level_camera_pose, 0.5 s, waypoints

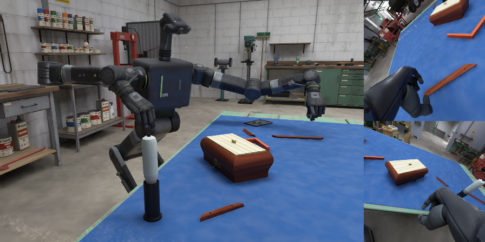R -125 254 964, 16 97 20, 77 0 -64, 7, tips 15 31 124, 15 63 126, 6 43 74, -10 40 66, -21 39 59. L 617 315 1280, 1 100 0, 19 -1 98, 19, tips 17 -23 106, 17 -71 107, 6 -44 74, -10 -40 66, -22 -39 60. Base. Camera 401, 0 24 97, 100 1 0
R469563491516597520577500436007t500500500i500500500m500500500r500500500l500500500 L654579570501600500519499598019t500500500i500500500m500500500r500500500l500500500 B500500500

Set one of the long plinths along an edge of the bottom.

L640596567499600494519506598019
